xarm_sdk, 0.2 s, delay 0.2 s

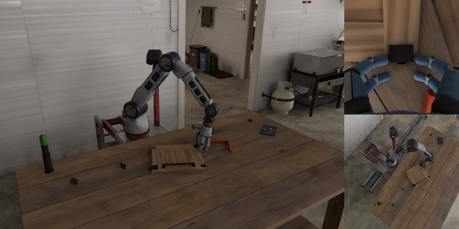R 742 242 9, -10 -22 -97, -92 40 1, 47, tips 18 -32 130, 18 32 131, -18 32 131, -18 -32 131. Base. Camera 2031 -683 881, -81 45 -38, 49 87 0
arm.set_servo_cartesian([741.7, 242.0, 9.4, 179.7, -14.1, -113.7])
arm.set_gripper_position(320)
arm.move_thumb(18.4, -31.7, 130.4)
arm.move_index(18.4, 31.8, 130.6)
arm.move_middle(-18.4, 31.5, 130.5)
arm.move_ring(-18.4, -32.0, 130.7)
base.move(0.0, 0.0, 0.0)

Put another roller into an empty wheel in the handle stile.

arm.set_servo_cartesian([741.6, 242.1, 9.6, 179.7, -14.1, -113.6])
arm.set_gripper_position(165)
arm.move_thumb(18.4, -23.6, 130.4)
arm.move_index(18.4, 22.5, 130.6)
arm.move_middle(-18.4, 22.3, 130.5)
arm.move_ring(-18.4, -22.8, 130.7)
base.move(0.0, 0.2, 0.0)
